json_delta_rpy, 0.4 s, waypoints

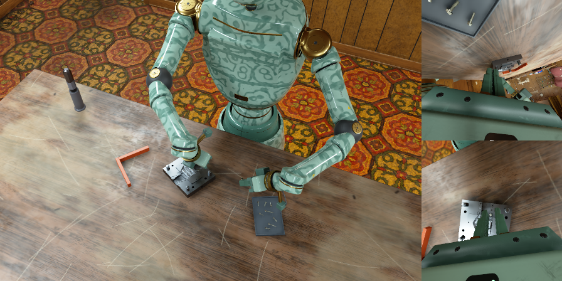R 520 -10 82, -43 3 -90, 12 99 -2, 15. L 539 162 76, -9 -76 -65, 76 -47 44, 2. Base. Camera 1304 406 1279, -57 -27 -77, -41 91 -2

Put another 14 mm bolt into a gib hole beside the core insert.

{"right": {"position": {"x": -4.7, "y": 27.5, "z": 12.2}, "rotation": {"roll": -0.7, "pitch": -5.8, "yaw": -28.7}}, "left": {"position": {"x": -23.5, "y": -38.7, "z": 3.7}, "rotation": {"roll": -2.7, "pitch": 28.8, "yaw": 14.0}, "grip": 0.00}, "base": {"forward": -0.1, "left": -0.2, "turn_left": 0.0}}
